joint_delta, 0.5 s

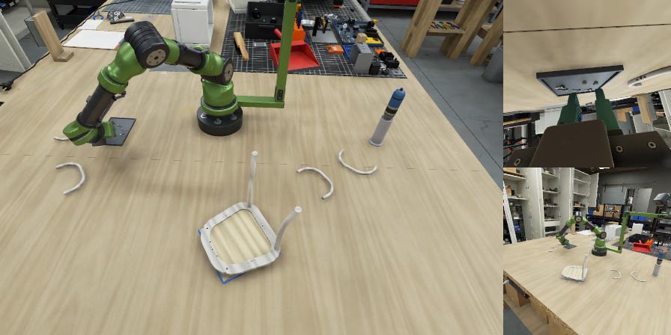R joints 24 53 -36 100 -41 71 -70, 113 -374 36, -77 -16 -61, 21 -98 0, 26. Camera 835 110 656, -68 1 -73, -2 100 3

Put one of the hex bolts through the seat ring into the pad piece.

R510522509489512497512489
